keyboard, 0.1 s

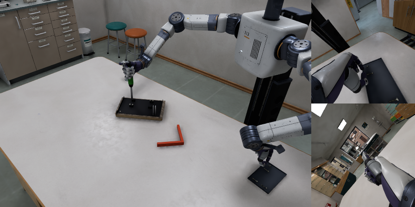R -126 604 1100, 21 -5 -98, -98 -4 -21, 0, tips 54 100 78, 23 34 62, 5 29 64, -11 31 69, -28 42 75. L 478 818 682, 17 97 -17, -71 0 -70, 1, tips 17 -35 106, 19 -59 108, 6 -43 74, -10 -40 66, -21 -39 60. Base. Camera 856, 0 59 81, 100 0 0

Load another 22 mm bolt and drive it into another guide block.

L> x1
